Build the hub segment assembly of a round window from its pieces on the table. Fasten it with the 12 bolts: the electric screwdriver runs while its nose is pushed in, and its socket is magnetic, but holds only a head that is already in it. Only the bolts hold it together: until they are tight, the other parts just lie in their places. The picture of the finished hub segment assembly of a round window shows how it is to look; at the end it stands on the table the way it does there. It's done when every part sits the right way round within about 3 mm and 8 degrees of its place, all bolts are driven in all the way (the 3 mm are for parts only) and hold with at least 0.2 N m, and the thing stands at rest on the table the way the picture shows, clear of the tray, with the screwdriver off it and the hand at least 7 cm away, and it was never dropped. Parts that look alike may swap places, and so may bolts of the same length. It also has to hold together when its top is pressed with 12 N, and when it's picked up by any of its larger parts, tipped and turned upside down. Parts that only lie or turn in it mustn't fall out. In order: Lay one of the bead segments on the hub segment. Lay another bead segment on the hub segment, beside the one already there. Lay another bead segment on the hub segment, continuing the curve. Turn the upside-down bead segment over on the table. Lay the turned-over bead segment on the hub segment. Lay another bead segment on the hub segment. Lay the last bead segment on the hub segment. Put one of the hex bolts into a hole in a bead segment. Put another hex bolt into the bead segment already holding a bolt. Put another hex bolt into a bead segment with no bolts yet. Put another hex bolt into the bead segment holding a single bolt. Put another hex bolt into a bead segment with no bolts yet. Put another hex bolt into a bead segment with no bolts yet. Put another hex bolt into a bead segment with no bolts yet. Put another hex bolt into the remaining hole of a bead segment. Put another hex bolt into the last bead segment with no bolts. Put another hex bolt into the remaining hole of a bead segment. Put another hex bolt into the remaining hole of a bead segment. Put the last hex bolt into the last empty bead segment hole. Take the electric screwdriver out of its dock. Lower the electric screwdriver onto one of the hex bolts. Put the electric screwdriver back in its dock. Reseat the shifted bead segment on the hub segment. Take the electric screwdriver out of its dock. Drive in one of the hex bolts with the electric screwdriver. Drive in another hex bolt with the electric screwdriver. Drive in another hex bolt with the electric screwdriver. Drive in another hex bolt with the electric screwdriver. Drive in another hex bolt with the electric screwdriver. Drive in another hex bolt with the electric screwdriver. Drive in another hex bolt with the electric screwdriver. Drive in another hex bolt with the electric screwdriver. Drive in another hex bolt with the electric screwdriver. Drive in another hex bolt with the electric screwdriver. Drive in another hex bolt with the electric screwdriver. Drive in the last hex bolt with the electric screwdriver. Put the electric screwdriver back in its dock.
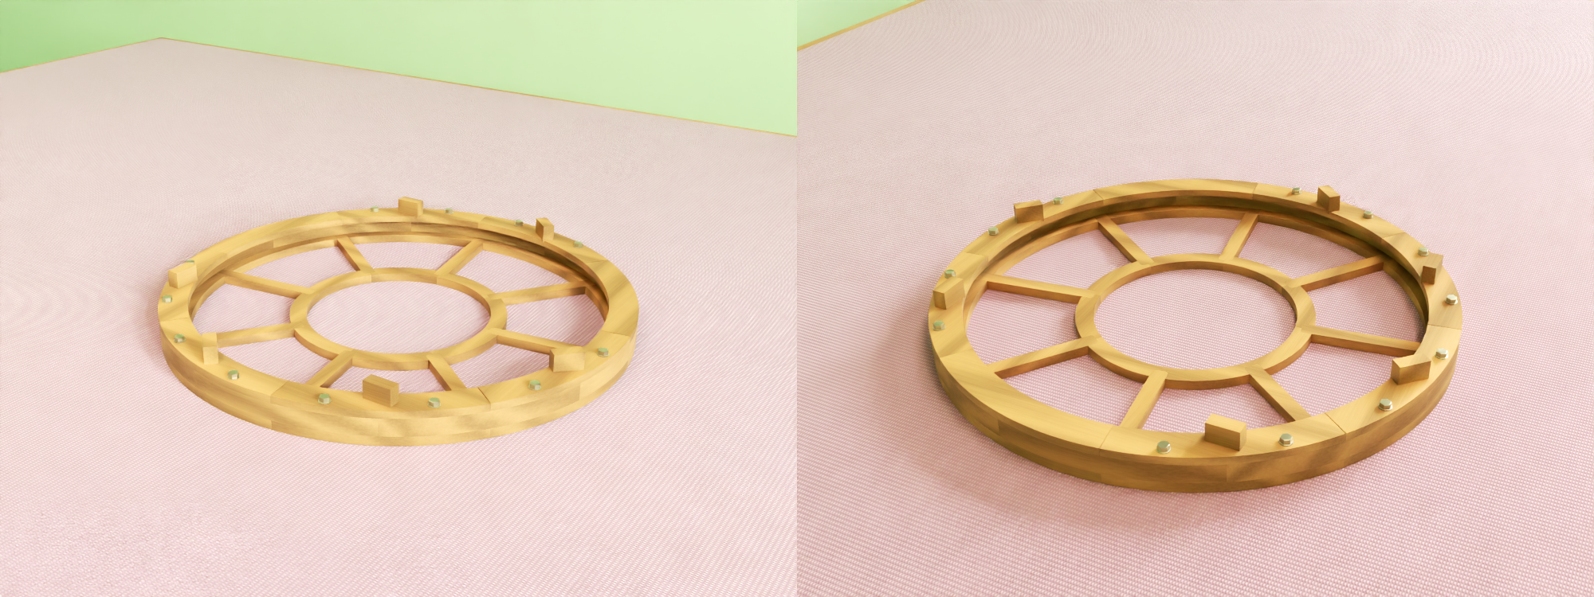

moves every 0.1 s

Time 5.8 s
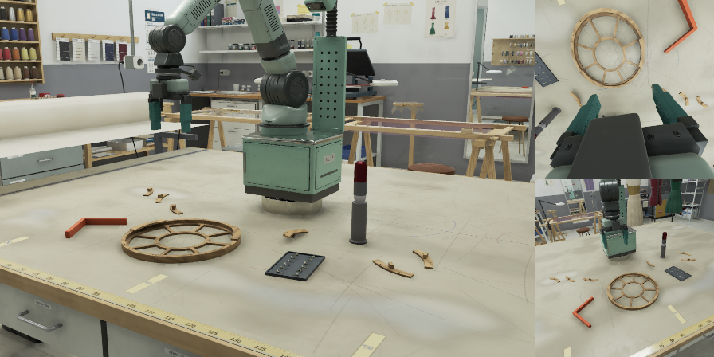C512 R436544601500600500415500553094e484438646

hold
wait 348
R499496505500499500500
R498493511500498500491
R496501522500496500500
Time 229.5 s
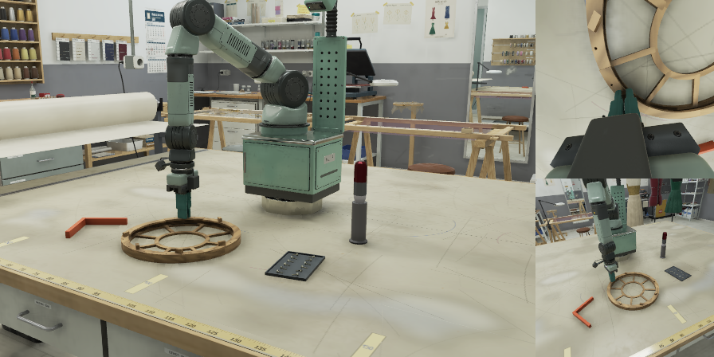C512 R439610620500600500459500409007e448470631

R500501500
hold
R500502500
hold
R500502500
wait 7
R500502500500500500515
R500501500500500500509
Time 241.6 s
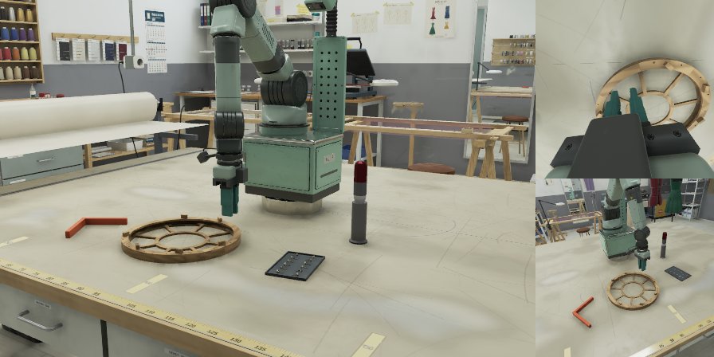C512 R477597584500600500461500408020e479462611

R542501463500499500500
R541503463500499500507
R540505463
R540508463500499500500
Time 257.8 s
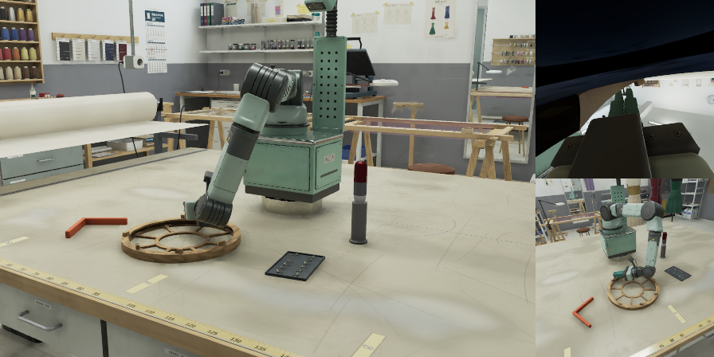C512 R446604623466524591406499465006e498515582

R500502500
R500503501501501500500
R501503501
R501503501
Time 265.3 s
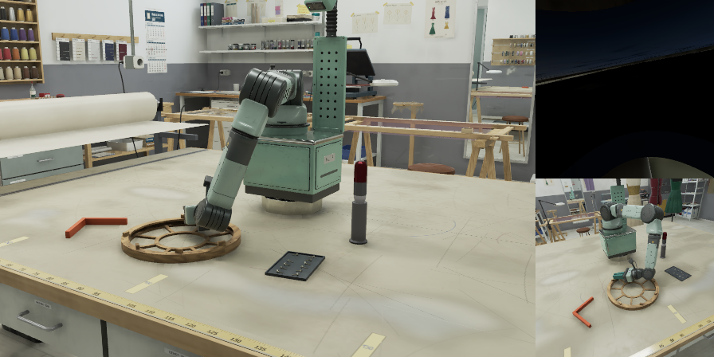C512 R446606623466523591406499466011e497519582

hold
hold
hold
hold
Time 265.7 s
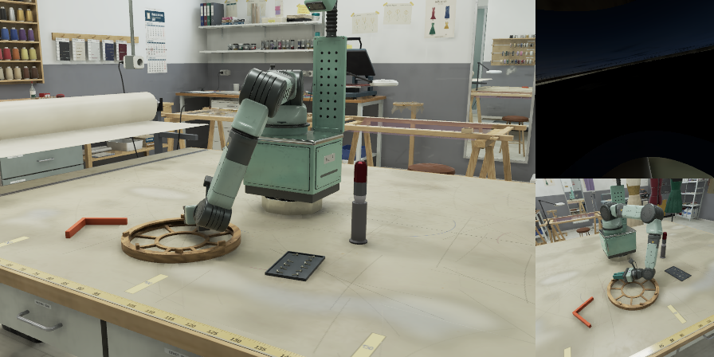C512 R446606623466523591406499466011e497519582

hold
hold
hold
hold
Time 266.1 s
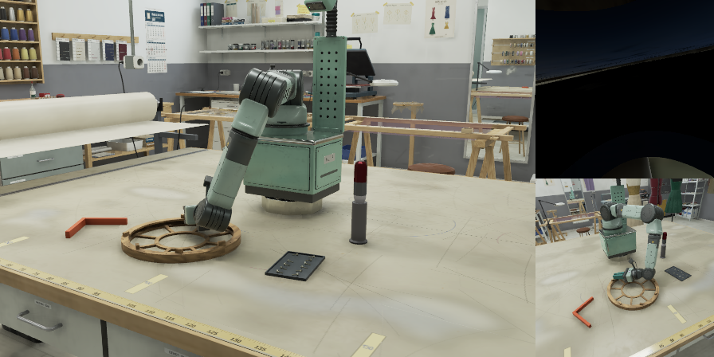C512 R446606623466523591406499466011e497519582

hold
hold
hold
hold
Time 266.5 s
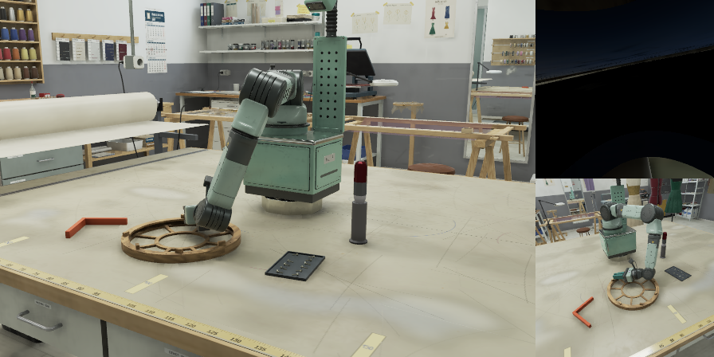C512 R446606623466523591406499466011e497519582

hold
R501496499499500499500
R503487497498499499500
R508480491496497498500
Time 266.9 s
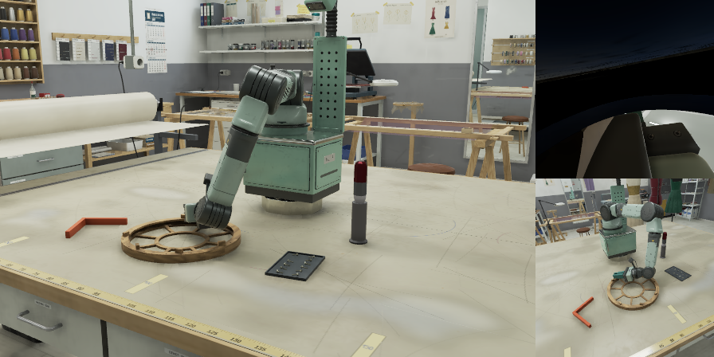C512 R447604623466524591406500465011e497515582

R518477481492494497500
R527480473488492495504
R532486468485491493500
R533492467485491492500
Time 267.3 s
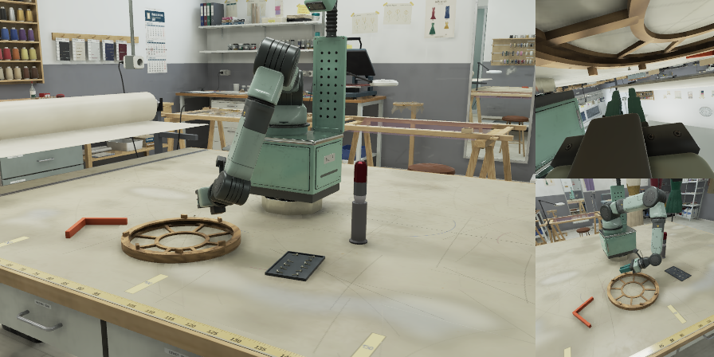C512 R456596613459541582410500455015e506498584

R532494465485491492500
R532495465486491491500
R532496465486491490500
R532497465486490490500
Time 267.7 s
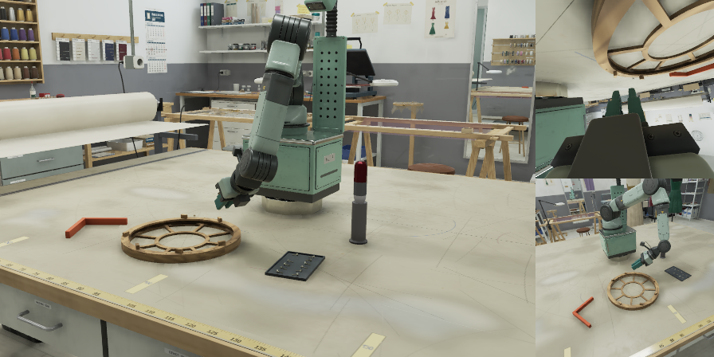C512 R470594598456562565417500444015e514484589

R533500465487490490500
R533502465487491489504
R532503465487491489500
R532503464487491488500
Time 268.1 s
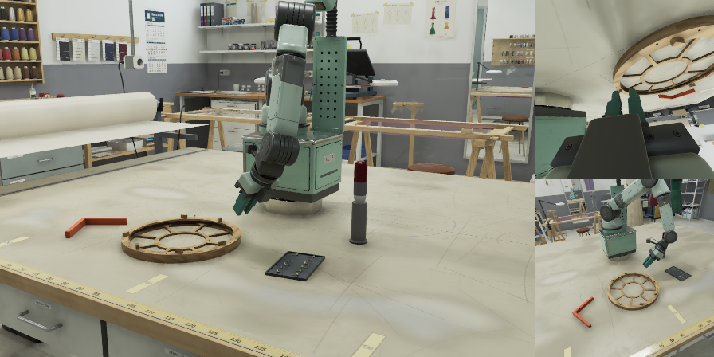C512 R484595583459579545426500433019e517476593

R531503465488491488500
R531503465489491488500
R532504464489490487500
R531505464489490487500
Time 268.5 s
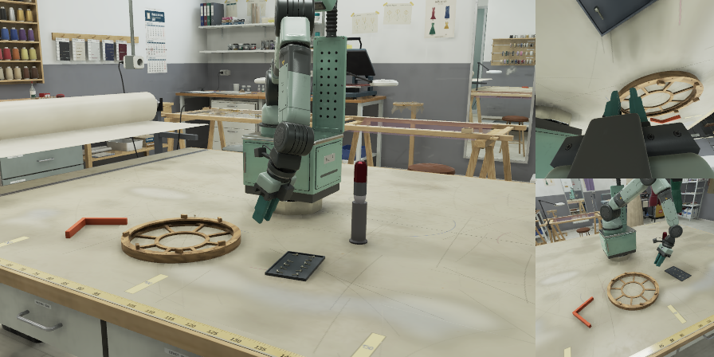C512 R497596568469591526436500423019e516472595

R532507463489490486503
R533510463490491486500
R533513463491491486500
R531516466492491486500
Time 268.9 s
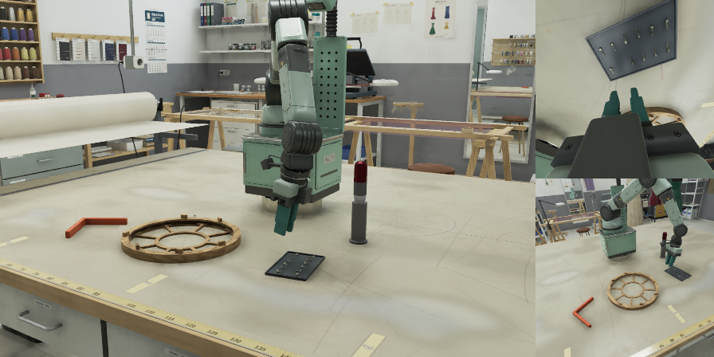C512 R510600553485598510447500415022e512475593

R527521469492492487495
R521523476494494489500
R512522487496496494500
R504516495498498497500
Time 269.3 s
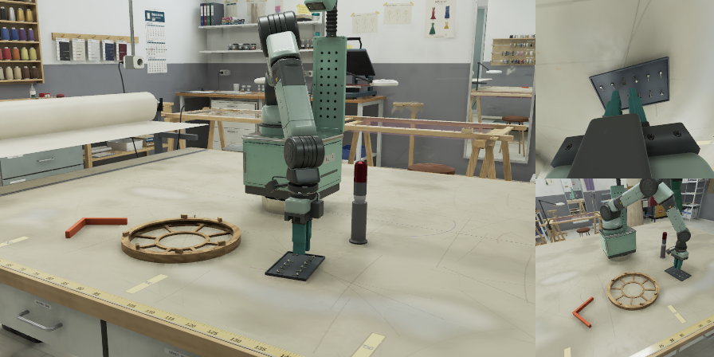C512 R519608543499600500455500411017e507484589

R501509499
hold
hold
R500500500
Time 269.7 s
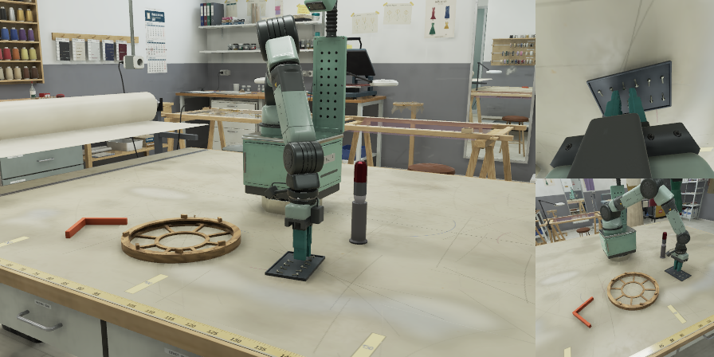C512 R519611542500600500456500410017e506486588

hold
hold
hold
hold
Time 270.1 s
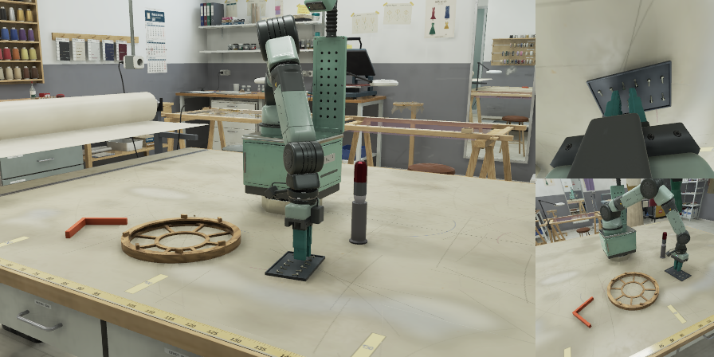C512 R519611542500600500456500410017e506486588

hold
hold
hold
hold
